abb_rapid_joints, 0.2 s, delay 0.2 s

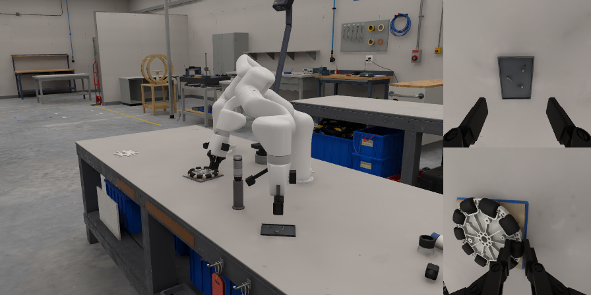R joints 140 39 -72 146 58 21 101, 318 -3 801, 34 3 -94, -93 -16 -34, 20. L joints 17 54 -72 102 56 69 -115, 494 676 852, -1 -1 -100, -68 -74 1, 88. Camera 1298 1582 1344, -53 -82 -24, -84 55 -2
T_ROB_R: MoveAbsJ [139.6,38.8,-71.8,146.1,57.5,21.2,101.0], vmax, fine, tool0;
T_ROB_R: g_MoveTo 20.4;
T_ROB_L: MoveAbsJ [17.1,54.4,-72.0,102.1,55.7,68.8,-114.9], vmax, fine, tool0;
T_ROB_L: g_MoveTo 88.4;

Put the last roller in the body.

T_ROB_R: MoveAbsJ [139.1,38.9,-71.5,146.0,57.4,21.5,101.0], vmax, fine, tool0;
T_ROB_R: g_MoveTo 31.6;
